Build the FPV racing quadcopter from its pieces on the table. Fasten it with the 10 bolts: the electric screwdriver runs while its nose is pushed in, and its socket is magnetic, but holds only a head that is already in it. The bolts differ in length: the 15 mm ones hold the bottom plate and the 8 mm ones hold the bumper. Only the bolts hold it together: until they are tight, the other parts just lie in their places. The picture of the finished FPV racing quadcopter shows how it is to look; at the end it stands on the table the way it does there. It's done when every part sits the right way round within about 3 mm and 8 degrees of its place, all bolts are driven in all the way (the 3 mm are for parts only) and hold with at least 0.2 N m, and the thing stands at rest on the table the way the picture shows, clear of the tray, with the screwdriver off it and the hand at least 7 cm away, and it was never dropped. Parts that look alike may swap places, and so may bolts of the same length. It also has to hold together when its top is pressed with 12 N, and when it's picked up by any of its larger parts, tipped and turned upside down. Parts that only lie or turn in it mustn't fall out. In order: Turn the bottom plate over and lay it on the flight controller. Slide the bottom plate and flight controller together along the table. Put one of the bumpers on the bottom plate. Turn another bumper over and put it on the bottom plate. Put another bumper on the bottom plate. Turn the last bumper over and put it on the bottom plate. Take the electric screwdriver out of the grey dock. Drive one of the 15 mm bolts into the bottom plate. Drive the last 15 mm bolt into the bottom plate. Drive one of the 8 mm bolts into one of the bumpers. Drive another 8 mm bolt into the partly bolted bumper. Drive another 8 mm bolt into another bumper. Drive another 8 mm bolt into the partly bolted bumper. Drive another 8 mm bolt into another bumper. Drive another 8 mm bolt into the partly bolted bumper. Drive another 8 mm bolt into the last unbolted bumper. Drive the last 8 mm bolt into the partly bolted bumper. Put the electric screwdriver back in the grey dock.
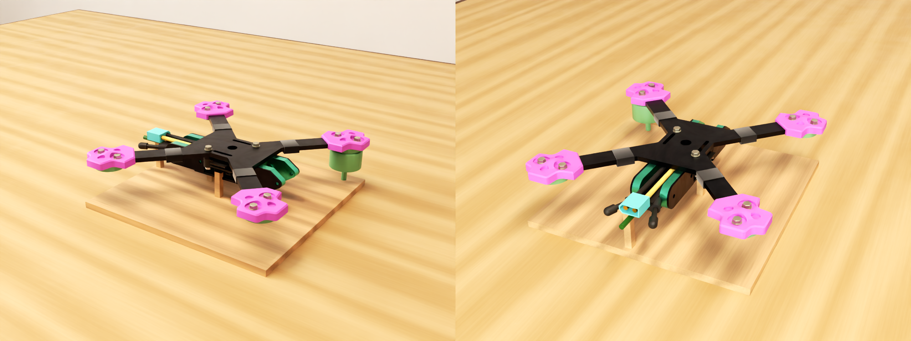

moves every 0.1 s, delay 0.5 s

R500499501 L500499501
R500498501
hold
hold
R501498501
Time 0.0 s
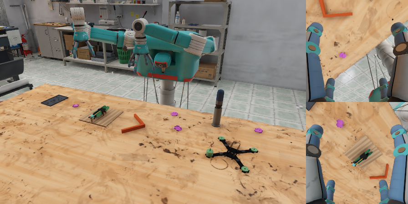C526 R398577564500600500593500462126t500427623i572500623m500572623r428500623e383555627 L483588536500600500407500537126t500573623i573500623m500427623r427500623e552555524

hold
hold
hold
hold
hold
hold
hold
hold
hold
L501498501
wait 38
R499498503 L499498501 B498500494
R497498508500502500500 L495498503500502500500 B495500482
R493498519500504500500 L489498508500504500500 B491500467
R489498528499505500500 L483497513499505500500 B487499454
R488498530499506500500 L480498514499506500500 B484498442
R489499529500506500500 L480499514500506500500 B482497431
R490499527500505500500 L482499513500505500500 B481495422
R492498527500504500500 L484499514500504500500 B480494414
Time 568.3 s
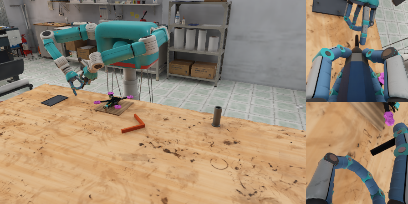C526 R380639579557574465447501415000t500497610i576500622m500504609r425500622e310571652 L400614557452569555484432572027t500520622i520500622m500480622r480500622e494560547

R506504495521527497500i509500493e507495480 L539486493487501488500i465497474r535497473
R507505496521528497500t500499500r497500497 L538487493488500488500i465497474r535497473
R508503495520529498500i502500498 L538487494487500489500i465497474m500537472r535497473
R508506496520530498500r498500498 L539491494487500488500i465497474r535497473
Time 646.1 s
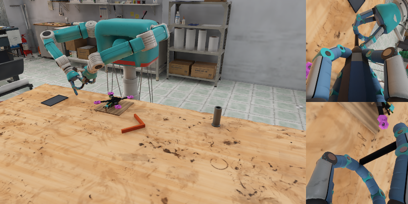C526 R383637575557574465447500415000t500495610i576500622m500506612r425500621e313571648 L399614557451567556419442500027t500520621i520500621m500480622r480500622e490554549

Rm500478476 L501499501491513511500i465497475r535497474e502504499
L501496500486520517500i465497475r535497474
Rt500513488m500479478r499500500 L501497501492510509500i465497475r535497474
Rt500514487m500478477 Li465497475r535497474
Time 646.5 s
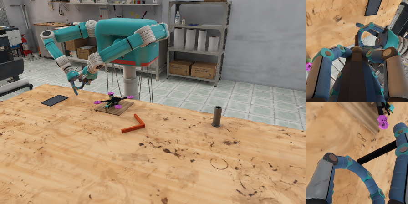C526 R383637575557574464447500415000t500498609i576500622m500503610r425500621e313570648 L399614557451567556419489442027t500520622i521500622m500480622r480500622e488548550

Rm500478476 L500498501500500501500i465497475r535497474
Rm500477476 Li465497475r535497474
Li465497475r535497474
Li465497475r535497474
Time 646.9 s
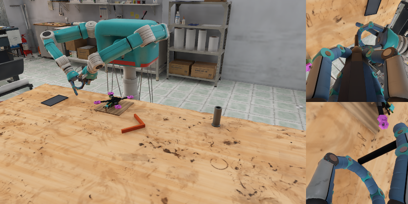C526 R383637575557574464447500415000t500498609i576500622m500503610r425500621e313571648 L399614557451567556414473458027t500520622i520500622m500480622r480500622e488549549

Rt500514486 Li465497475r535497474
Li465497475r535497474
Li465497475r535497474
Li465497475r535497474
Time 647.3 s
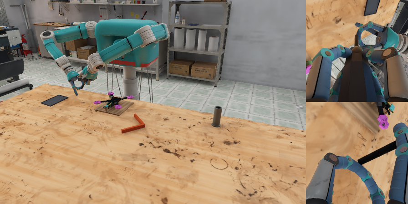C526 R383637575557574465447500415000t500498609i576500622m500503610r424500621e313571648 L399614557451567556414472458027t500520621i521500622m500480622r480500622e489550549

Li465497475r535497474
Li465497475r535497474
Rt500510490i504500498m500482482r496500498 Li465497475r535497474
Rt500500497i512500494m500495494r487500493 Li465497474m501536473r535497474
Rt500492502i516500491m500507501r485500491 Li465497474m501536473r535497474
Rt500492502i514500491m500509501r485500490 Li465497475r535497474
Rm500508502r490500492 Li465497475m501536474r535497474
Rt500496502i505500496r493500495 Li465497475m501536474r535497474
Ri504500497 Li465497475m501536474r535497474
R500498501i503500497 Li465497475r535497474
Li465497475r535497474
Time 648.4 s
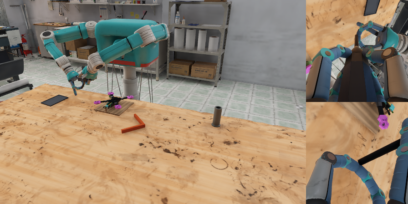C526 R383637575557574465447500415000t500494609i588500615m500505609r412500615e313571648 L399614557451567556414472458027t500520621i520500621m500480622r480500622e489550549

R499499502i503500497 Li465497475r535497474
R498502504i502500498 Li465497474m501536473r535497473
R496504505 Li465497474m501536473r535497473
R496504505 Li465497475m501536474r535497474
R498503505i502500498 Li465497475m501536474r535497474
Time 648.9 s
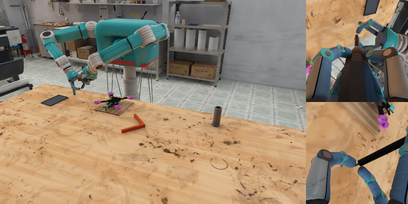C526 R383637575557574465447500415009t500488611i594500611m500511611r404500608e313571648 L399614557451567556414472458027t500520622i520500622m500480622r480500622e489550549

L501497500i465497475m501536474r535497474
R500499502i502500498 Li465497474m501536473r535497474
Ri502500498 Li465497474m501536473r535497474
Li465497475m501536474r535497474
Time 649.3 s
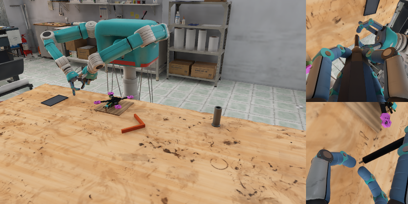C526 R382639576557574465447500415009t500488611i593500611m500511611r404500608e312571650 L399614557451567556414472458027t500520622i520500621m500480622r480500622e489550549

Ri502500498 Li465497475m501536474r535497474
Ri502500498 Li465497475m501536474r535497474
Li465497474m501536473r535497474
Ri503500497 Li465497474m501536473r535497474
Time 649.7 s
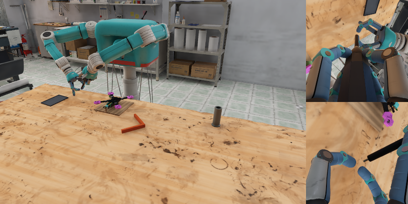C526 R381640577557574464447500415009t500488611i592500612m500511611r404500608e312572651 L399614557451567556414472458027t500520622i520500621m500480622r480500622e489550549

Li465497475m501536474r535497474
Li465497475m501536474r535497474
Li465497475m501536474r535497474
Li465497474m501536473r535497474
Li465497474m501536473r535497474
Li465497475m501536474r535497474
Li465497475m501536474r535497474
Li465497475m501536474r535497474
Li465497474m501536473r535497474
Li465497474m501536473r535497474
Li465497475m501536474r535497474
Li465497475m501536474r535497474
